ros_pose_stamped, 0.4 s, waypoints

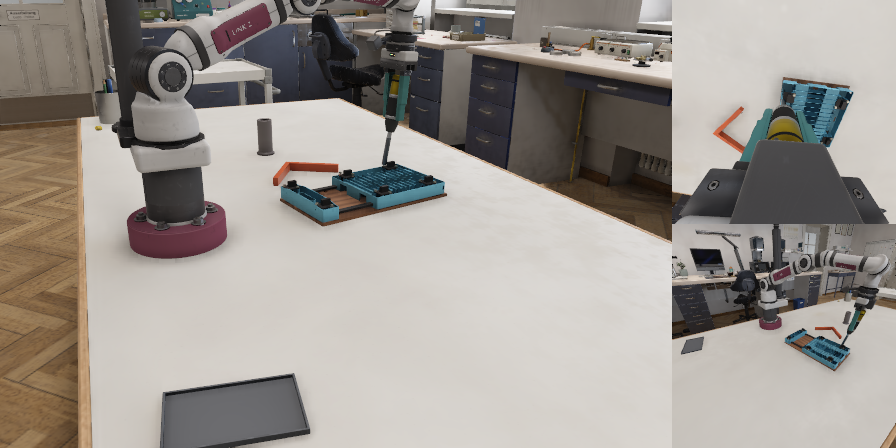R 514 168 915, -8 -1 -100, 22 -98 -1, 33. Camera -106 -1009 1186, 35 86 -38, 93 -38 0
pose: {position: {x: 0.5143, y: 0.1682, z: 0.9145}, orientation: {x: -0.993, y: -0.112, z: 0.038, w: 0.001}}
gripper: {position: 0.0334}

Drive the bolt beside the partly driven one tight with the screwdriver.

pose: {position: {x: 0.5183, y: 0.1686, z: 0.9121}, orientation: {x: -0.993, y: -0.111, z: 0.046, w: 0.001}}
gripper: {position: 0.0008}
